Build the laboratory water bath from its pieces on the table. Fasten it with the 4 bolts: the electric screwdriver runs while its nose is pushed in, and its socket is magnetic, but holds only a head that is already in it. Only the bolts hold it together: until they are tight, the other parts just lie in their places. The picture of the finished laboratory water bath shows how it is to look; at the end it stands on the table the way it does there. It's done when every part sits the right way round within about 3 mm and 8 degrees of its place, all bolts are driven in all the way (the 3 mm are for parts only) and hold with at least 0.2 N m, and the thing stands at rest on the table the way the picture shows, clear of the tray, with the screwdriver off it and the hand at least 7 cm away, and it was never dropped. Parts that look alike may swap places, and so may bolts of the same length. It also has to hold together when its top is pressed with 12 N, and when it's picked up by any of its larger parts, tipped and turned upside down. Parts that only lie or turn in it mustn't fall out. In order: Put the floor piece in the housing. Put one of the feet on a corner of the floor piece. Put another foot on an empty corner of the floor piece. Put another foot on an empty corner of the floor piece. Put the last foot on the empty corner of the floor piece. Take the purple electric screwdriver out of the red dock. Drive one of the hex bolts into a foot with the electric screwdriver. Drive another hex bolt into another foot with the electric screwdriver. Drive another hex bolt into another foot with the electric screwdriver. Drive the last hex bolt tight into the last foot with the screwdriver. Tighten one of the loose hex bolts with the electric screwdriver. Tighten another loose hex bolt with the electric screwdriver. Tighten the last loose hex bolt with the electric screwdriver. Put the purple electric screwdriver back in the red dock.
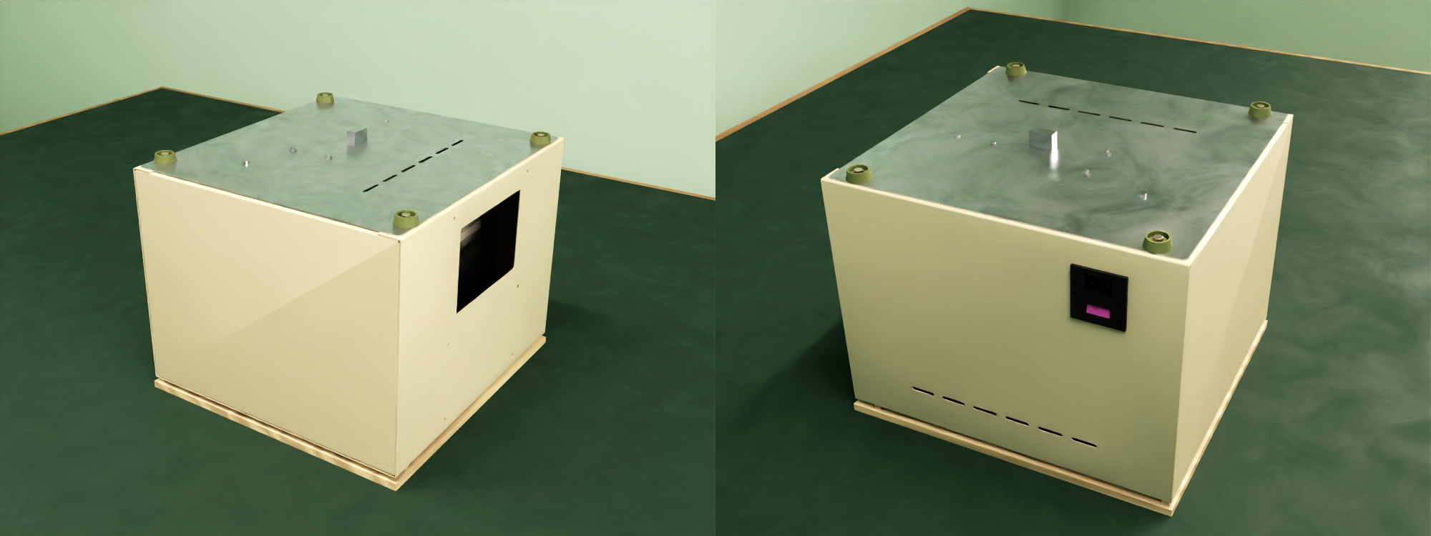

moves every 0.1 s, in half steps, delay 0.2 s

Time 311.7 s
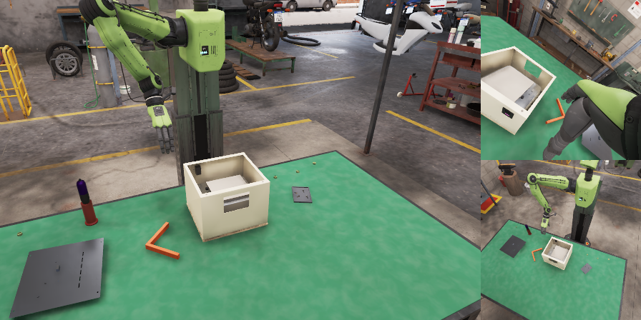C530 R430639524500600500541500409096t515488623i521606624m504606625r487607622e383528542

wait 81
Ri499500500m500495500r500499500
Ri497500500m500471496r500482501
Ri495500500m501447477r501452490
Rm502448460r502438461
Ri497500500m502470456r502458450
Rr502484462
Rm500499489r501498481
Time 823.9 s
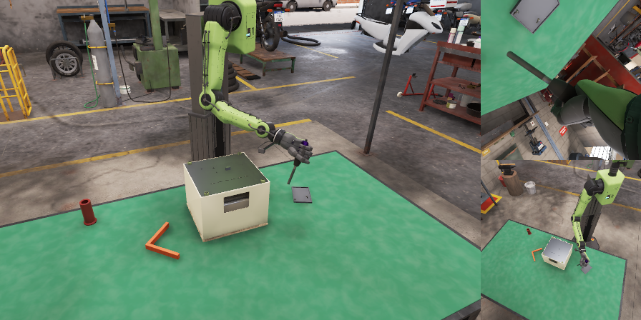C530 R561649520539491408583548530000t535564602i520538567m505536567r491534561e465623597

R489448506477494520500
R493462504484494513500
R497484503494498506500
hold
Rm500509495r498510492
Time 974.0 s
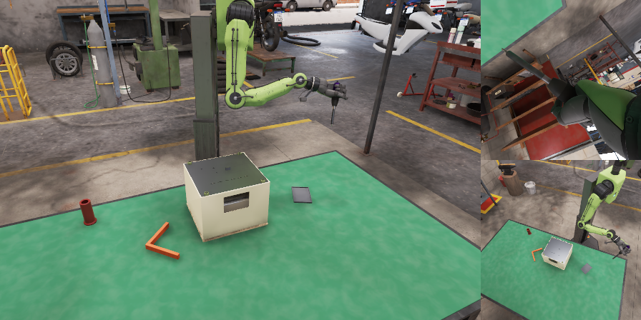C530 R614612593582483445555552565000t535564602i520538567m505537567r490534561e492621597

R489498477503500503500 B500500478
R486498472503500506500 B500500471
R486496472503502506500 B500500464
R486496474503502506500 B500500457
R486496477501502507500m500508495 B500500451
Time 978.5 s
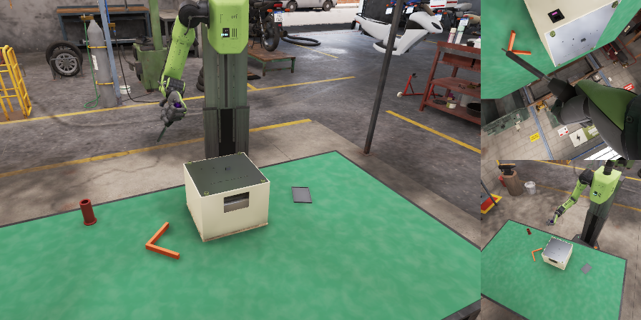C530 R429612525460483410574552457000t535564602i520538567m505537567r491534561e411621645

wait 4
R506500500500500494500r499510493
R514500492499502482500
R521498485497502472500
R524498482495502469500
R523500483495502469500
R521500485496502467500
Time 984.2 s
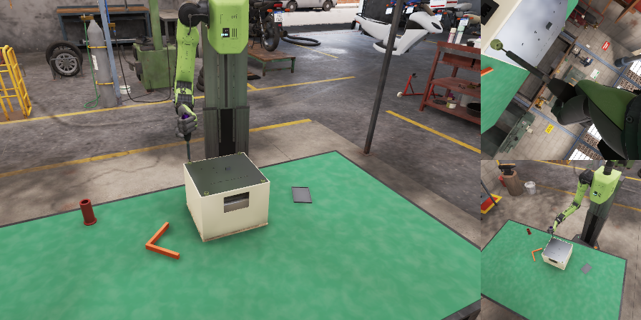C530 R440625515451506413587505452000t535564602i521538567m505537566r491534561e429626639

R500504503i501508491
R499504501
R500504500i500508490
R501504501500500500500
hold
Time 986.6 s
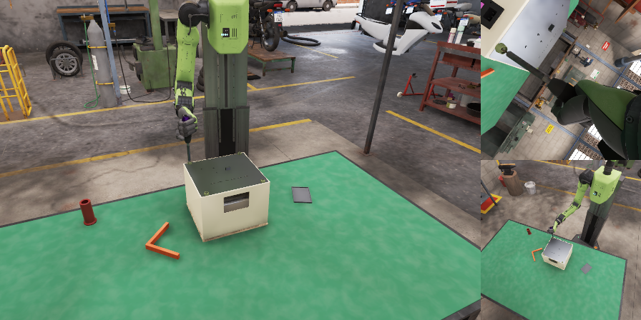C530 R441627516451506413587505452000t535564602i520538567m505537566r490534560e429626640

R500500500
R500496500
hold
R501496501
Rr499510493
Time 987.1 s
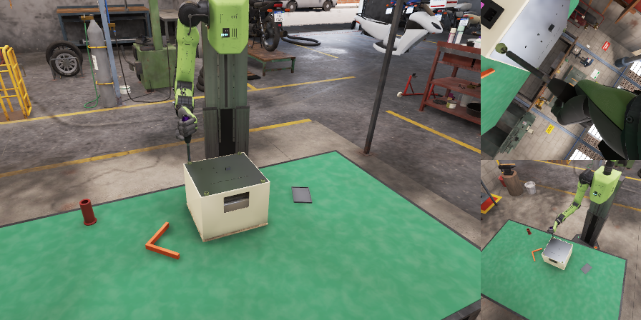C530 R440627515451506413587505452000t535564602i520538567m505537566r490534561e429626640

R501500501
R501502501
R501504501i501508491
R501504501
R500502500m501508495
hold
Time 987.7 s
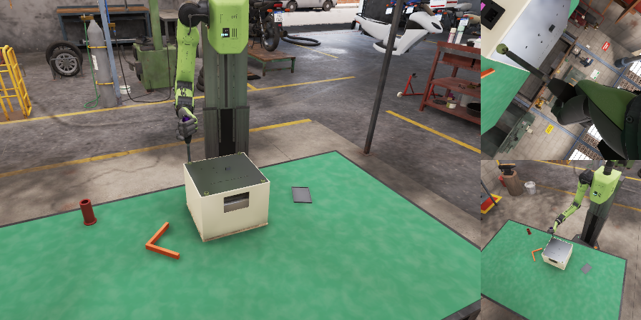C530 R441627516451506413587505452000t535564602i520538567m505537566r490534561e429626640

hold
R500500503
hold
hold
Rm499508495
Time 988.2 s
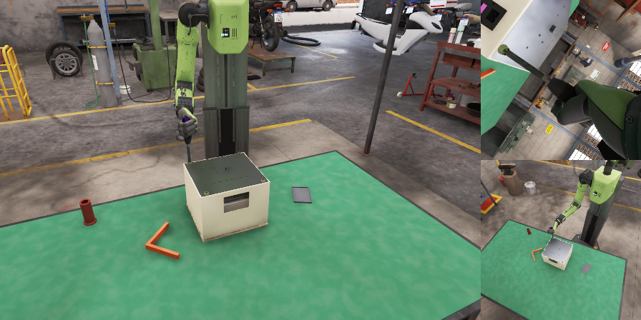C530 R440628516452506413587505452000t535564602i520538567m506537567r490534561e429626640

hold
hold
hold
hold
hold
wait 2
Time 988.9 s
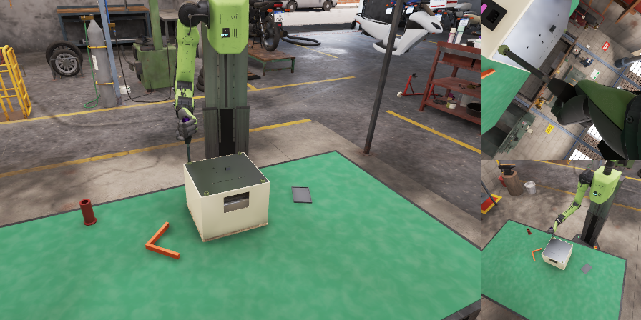C530 R440628516452506413587505452000t535564602i520538567m505537567r490534561e429626640

hold
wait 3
R500498500
R500496500
R501496501
hold
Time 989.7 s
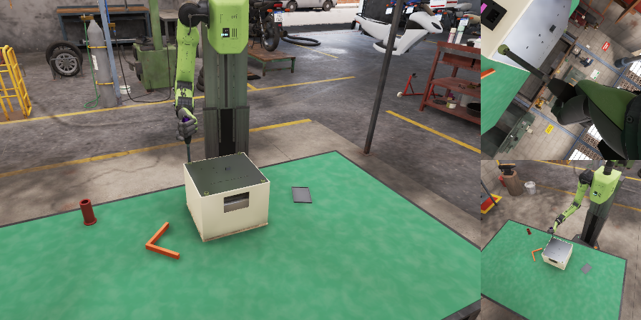C530 R440627516451506413587505452000t535564602i520538567m505537567r490534561e429626640

hold
R501500501m500508494
R501502501
R501504501
R501504501
R499502501
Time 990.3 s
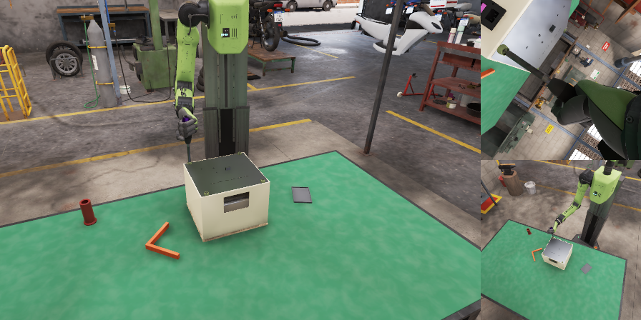C530 R441628516452506413587505452000t535564602i520538567m505537566r490534561e430626640

R499502501
hold
hold
hold
hold
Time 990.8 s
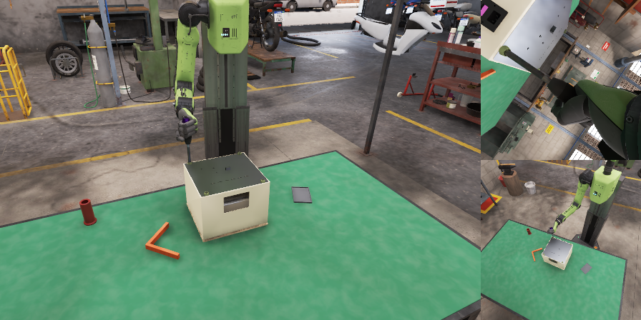C530 R440628516451506413587505452000t535564602i520538567m505537566r490534561e429626640

hold
Rm500508495
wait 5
Ri500508490
hold
hold
Ri501508490
hold
hold
hold
R500504500
R500506500
R500508500500500500500r500510493
R499510499
R499510499
R500510497
R501510496
hold
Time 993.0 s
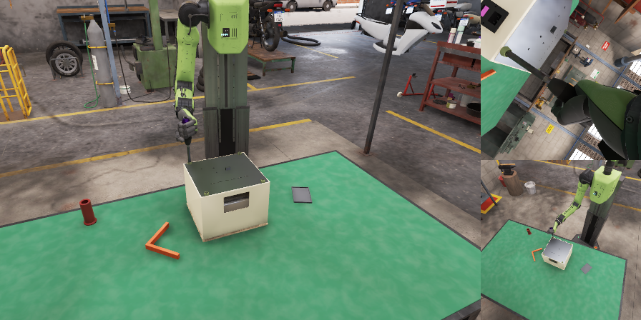C530 R440629516451507413587505452000t535564602i520538567m505537566r491534561e429626640

hold
R501510499
R500510500
hold
R497508500r499510493
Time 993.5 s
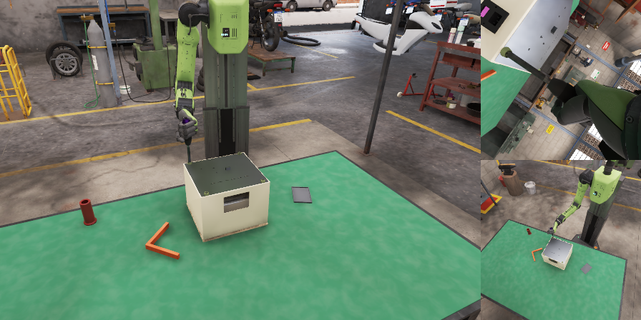C530 R441629516451507413587505452000t535564602i520538567m505537566r491534561e430626640

R496510499
hold
R499510496
Rm501508495
R500510494
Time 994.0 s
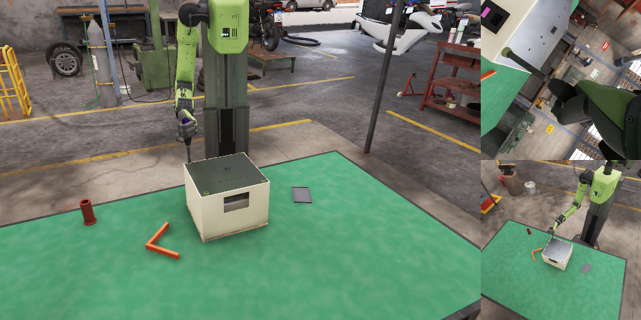C530 R440629516451507413587504452000t535564602i520538567m505537566r491534561e429626640

hold
R501510496
R501510499m500508495
hold
hold
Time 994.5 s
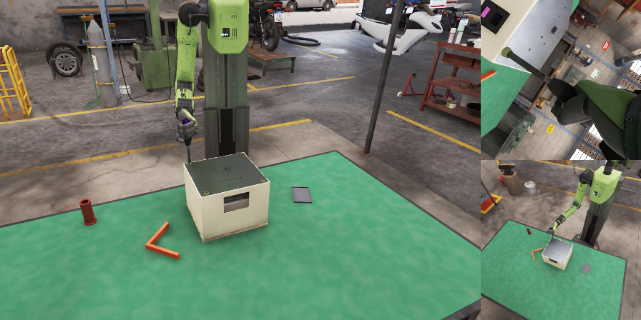C530 R440630515451507413587505452000t535564602i520538567m506537567r491534561e430626640

hold
R499510499
Ri502508491r499509492
Rm499508495
R499510496
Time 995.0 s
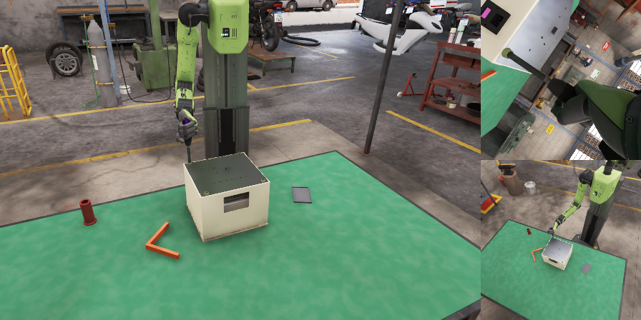C530 R440630516451507413587505452000t535564602i520538567m506537567r491534561e429626640

hold
R500512497i501508491
hold
hold
Rr499510493
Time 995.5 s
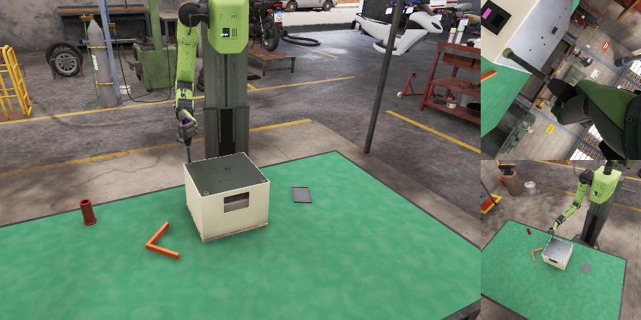C530 R440630516451507413587505452000t535564602i520538567m505537567r490534560e430626640

hold
R499512496
Ri500508491
Rm501508495
hold
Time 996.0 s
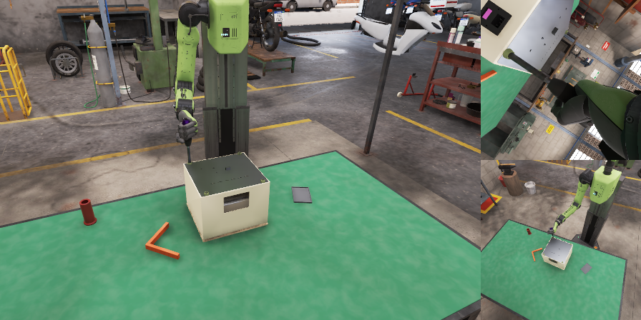C530 R440630516451507413587505452000t535564602i520538567m505537567r490534561e429626640

hold
hold
hold
hold
Ri501508491
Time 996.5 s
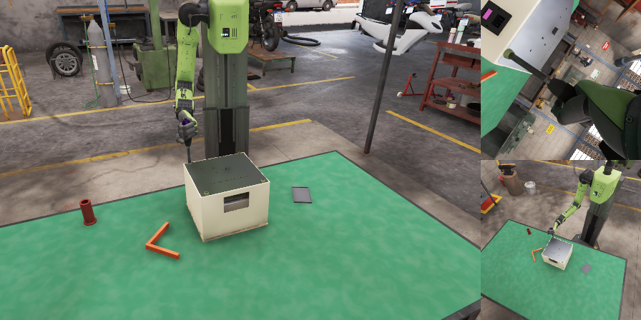C530 R440630516451507413587505452000t535564602i520538567m506537567r490534561e430626640

hold
hold
Rr500510493
Rm500508494
hold
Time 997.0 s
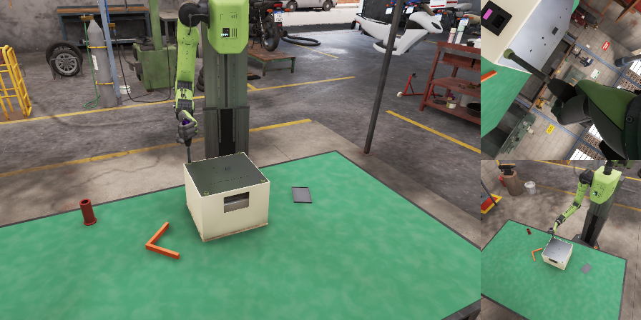C530 R440630516451507413587505452000t535564602i520538567m506537567r490534561e429626640

hold
Rm499508494
Ri501508490r499509492
hold
hold
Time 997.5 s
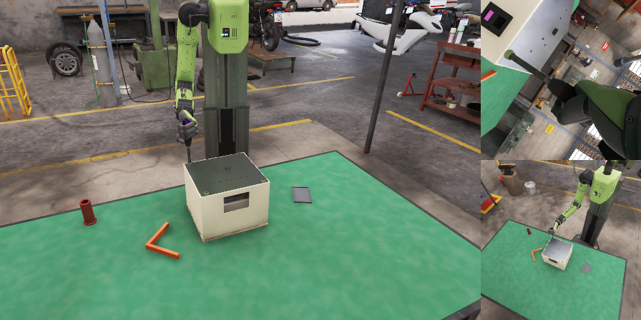C530 R440630516452506413588505452000t535564602i520539567m505537567r491535561e429626641

Rm500508494
Ri501508490
hold
hold
hold
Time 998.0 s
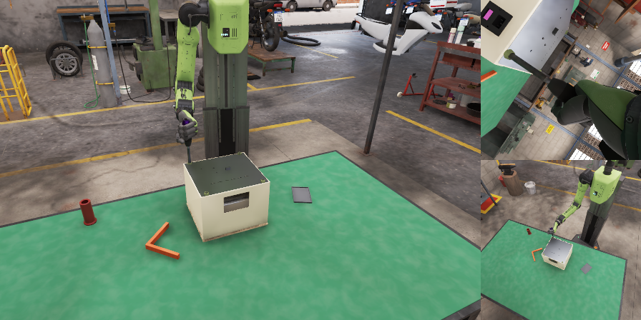C530 R440630516451507413587505452000t535564602i520538567m505537567r490534561e429626640

hold
Rm501508494
hold
hold
hold
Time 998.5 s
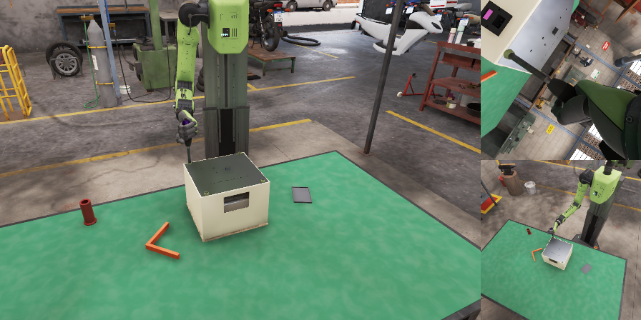C530 R440630516451507413587505452000t535564602i520538567m506537566r490534561e430626640

hold
Rm500508494
hold
hold
hold
hold
hold
hold
hold
hold
Rm499508495
hold
hold
hold
hold
hold
hold
Rm500508494
hold
hold
Rm501508495
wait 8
Rm500508494
hold
hold
Rm499508495
hold
hold
hold
hold
hold
hold
Rm500508494
Ri502508490
hold
Rm501508495
Ri501508490
hold
hold
hold
hold
hold
hold
hold
Ri500508490m499508495
hold
hold
hold
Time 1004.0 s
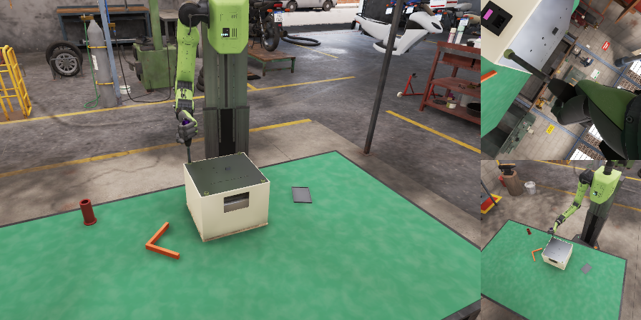C530 R440630516451507413587505452000t535564602i520538567m505537567r490534560e429626640

hold
Ri501508490
hold
hold
Rm501508494
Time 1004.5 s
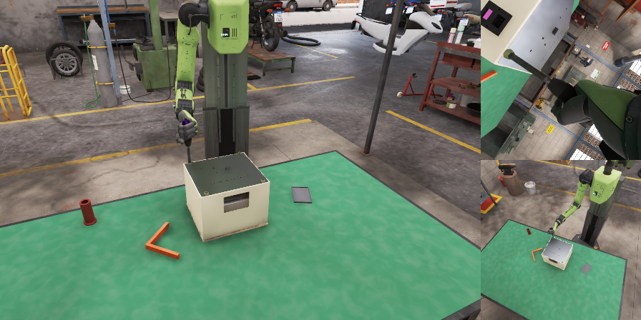C530 R440630516451507413587505452000t535564602i520538567m505537567r490534561e429626640

hold
hold
hold
hold
hold
hold
hold
Rm500508495
hold
hold
hold
hold
hold
hold
Rm499508495
hold
hold
Ri502508490r500510493
hold
hold
Rm500508495
hold
hold
Ri501508491m501508494r499510493
hold
hold
hold
Ri500508490
hold
hold
hold
Rm499508495
hold
hold
hold
hold
hold
hold
Ri501508491m501508495
hold
hold
hold
hold
Rm500508494
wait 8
Ri502508490m499508494
hold
hold
hold
hold
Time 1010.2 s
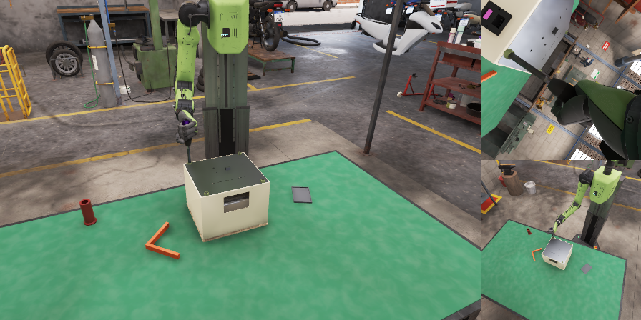C530 R440630516451507413587505452000t535564602i520538567m506537567r490534561e430626640

Ri501508491
Rm500508495r499509493
hold
hold
hold
Ri500508490m501508494
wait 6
Rm500508495
Ri501508491
hold
hold
hold
hold
Rr499509492
hold
Rm499508494
hold
hold
hold
hold
Rm500508495r500510493
hold
Ri502508491
hold
Rm501508494
hold
hold
hold
Ri501508491
hold
hold
Ri500508490
hold
Rm499508495
hold
hold
hold
R500488497
R500460497497500500500
R503434506492498491500
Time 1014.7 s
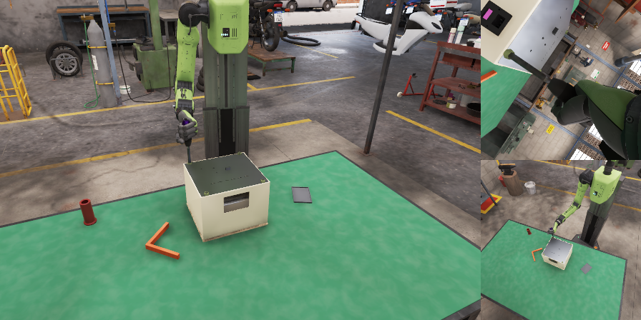C530 R440629516451507413587505452000t535564602i520538567m505537567r491534561e429626640

R507416521489498483500m500508494r499510493
R507438541493498479500
R504468558499496482500
R501492547502496487500
Ri501508491
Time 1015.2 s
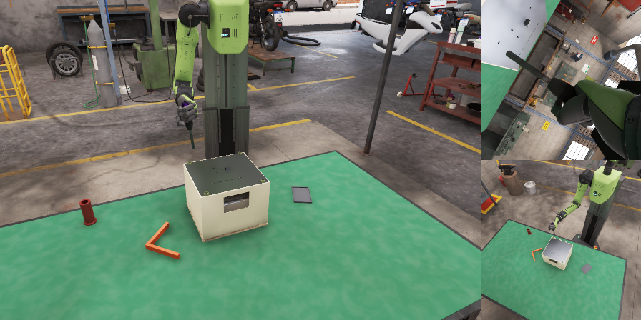C530 R442615524454509412588491454000t535564602i520538567m505537566r491534561e425625646

Rm501508495
hold
hold
B500500501
R506498503500500500500 B500500510
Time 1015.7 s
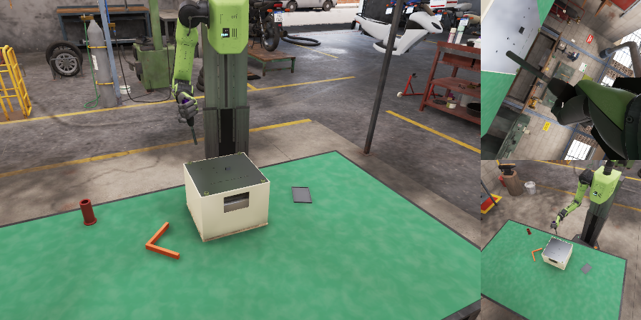C530 R442615525455510411588489454000t535564602i520538567m506537567r491534561e424625648

R520498497500502500500 B500500525
R544498490500504500500m499508494 B500500541
R562500486501504499500 B500500555
R567500488503504500500 B500500564
R557498492504502501500 B500500568
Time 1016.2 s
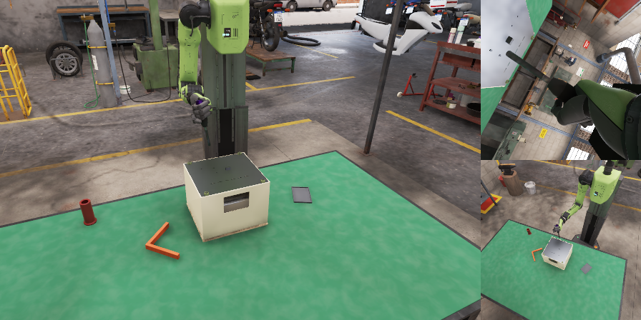C530 R460615522461509408591488460000t535564602i520538567m506537567r491534561e434626644

R537496497r498509492 B500500569
R514496500503500500500i501508490 B500500565
R494500500 B500500557
R475500497500500497500 B500500545
R453500495497500497500 B500500531
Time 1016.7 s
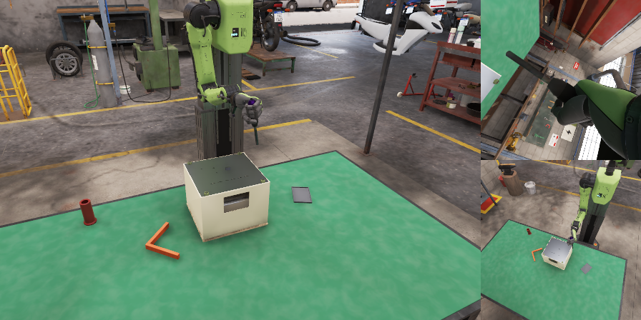C530 R509614523484511402598490483000t535564602i520538567m505537566r490534560e459627636

R438500494497498497500r500510493 B500500514
R435498491500496497500
R445500490501496499500
R468498493501498501500
R489498497501498501500
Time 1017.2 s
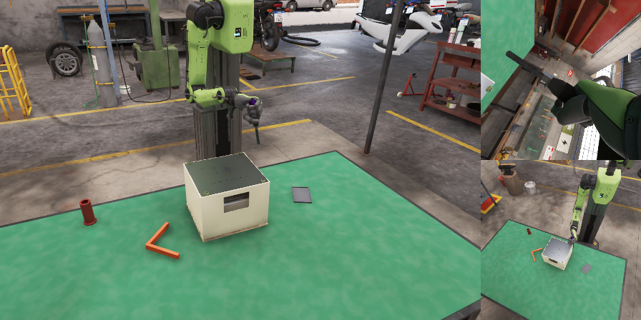C530 R506615523494510401599488493000t535564602i520538566m505537566r491534560e445626630

Ri501508491
hold
hold
Rm501509495
hold
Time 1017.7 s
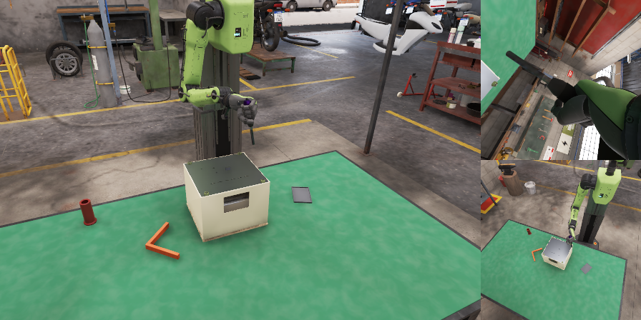C530 R503615522495510401599489494000t535564602i520538567m505537566r491534560e438625627

hold
hold
Rr499510494
Rm499508495
hold
